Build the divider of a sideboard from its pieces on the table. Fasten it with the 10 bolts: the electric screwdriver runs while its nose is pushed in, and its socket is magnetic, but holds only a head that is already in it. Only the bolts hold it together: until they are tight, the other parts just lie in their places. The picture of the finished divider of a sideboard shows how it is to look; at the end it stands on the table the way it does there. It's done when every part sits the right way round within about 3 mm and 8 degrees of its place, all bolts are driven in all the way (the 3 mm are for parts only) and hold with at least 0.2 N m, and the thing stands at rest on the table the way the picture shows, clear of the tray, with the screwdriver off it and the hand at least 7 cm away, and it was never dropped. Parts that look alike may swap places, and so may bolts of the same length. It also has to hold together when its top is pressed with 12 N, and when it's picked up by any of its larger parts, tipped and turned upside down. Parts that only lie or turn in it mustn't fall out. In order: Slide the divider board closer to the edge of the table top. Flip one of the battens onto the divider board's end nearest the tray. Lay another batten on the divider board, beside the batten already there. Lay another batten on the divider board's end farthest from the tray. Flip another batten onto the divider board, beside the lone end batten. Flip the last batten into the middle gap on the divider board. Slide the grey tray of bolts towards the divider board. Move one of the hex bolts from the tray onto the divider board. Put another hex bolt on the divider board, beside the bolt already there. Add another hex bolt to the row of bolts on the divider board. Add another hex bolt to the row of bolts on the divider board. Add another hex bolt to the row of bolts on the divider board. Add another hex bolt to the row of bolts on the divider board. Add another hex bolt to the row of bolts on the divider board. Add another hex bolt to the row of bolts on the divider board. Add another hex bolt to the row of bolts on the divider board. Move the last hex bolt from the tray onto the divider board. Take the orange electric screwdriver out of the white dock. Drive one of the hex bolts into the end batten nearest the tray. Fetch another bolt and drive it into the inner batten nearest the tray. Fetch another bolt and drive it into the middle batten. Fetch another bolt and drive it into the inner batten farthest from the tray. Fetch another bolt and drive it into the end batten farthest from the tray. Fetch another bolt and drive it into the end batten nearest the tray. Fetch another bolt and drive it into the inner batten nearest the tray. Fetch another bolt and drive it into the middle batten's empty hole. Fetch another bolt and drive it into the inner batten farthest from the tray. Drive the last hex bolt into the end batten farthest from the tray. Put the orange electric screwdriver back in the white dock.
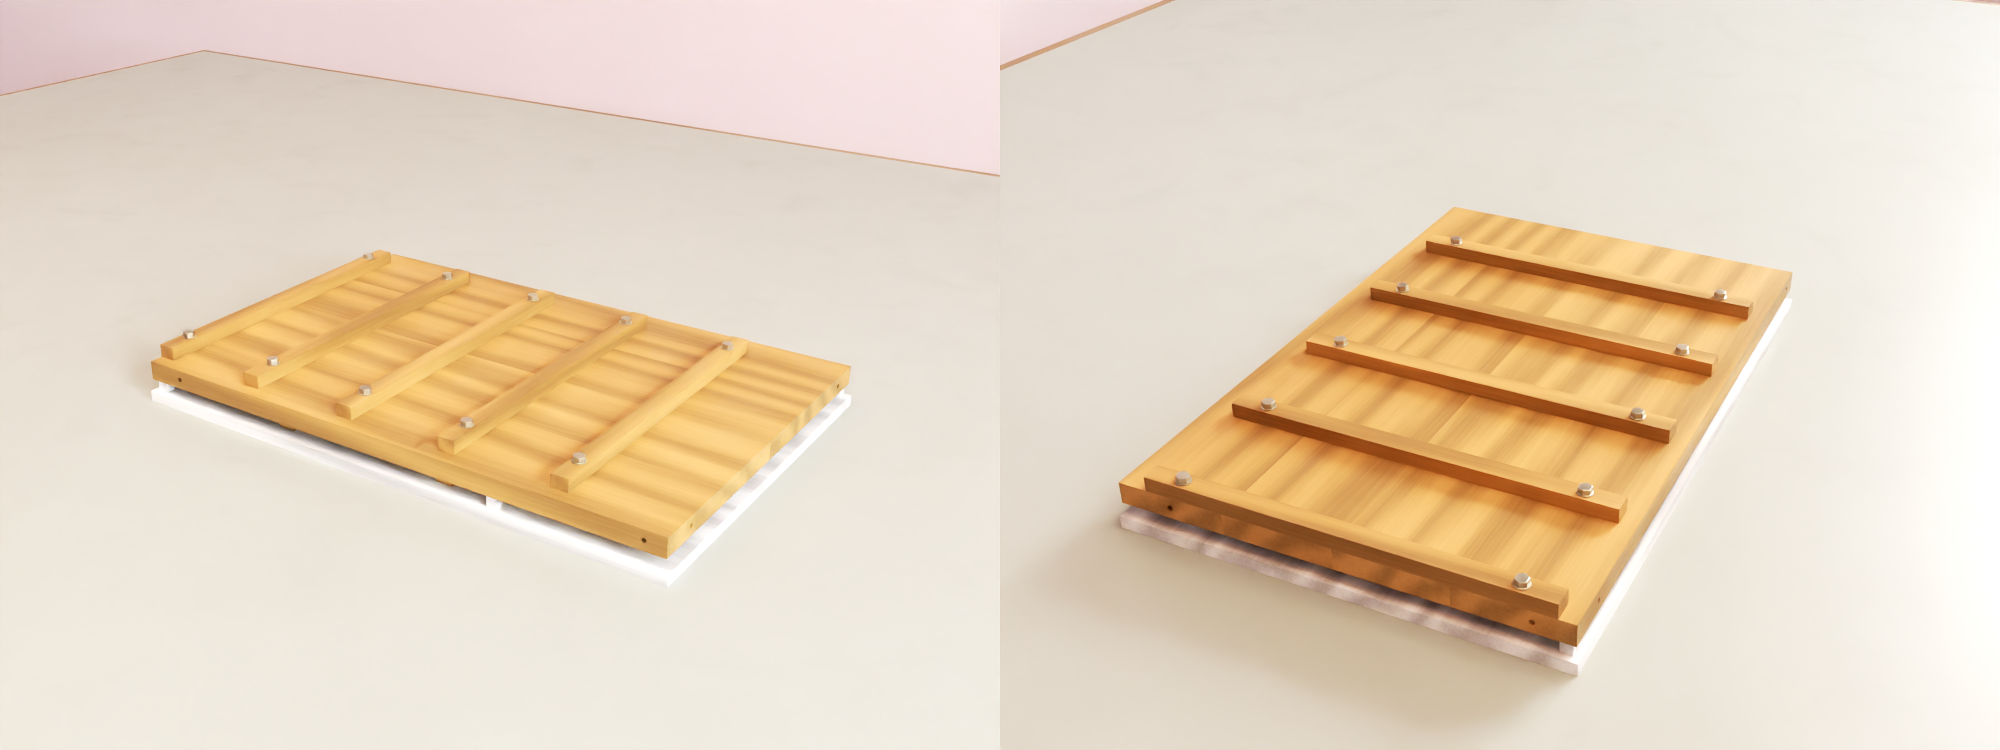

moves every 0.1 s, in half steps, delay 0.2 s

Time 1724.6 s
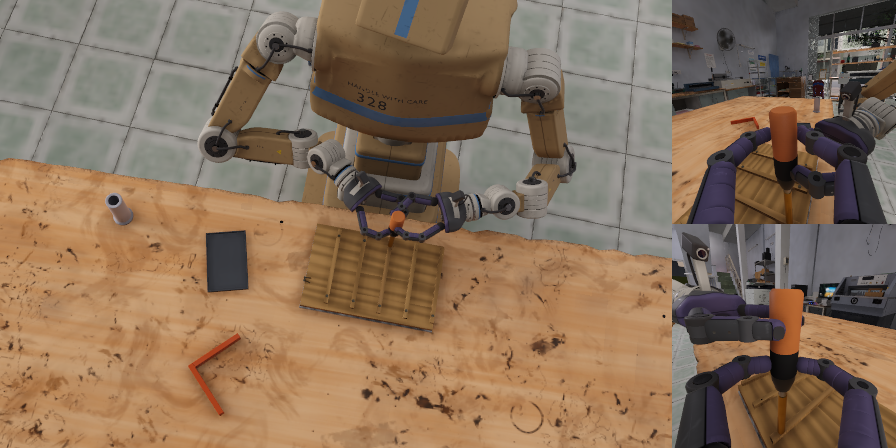C568 R545899405567505426426500433023t500480630i500519631e443903465 L544889406402500480480501598023t500520645i500481645e644916455

hold
hold
hold
hold
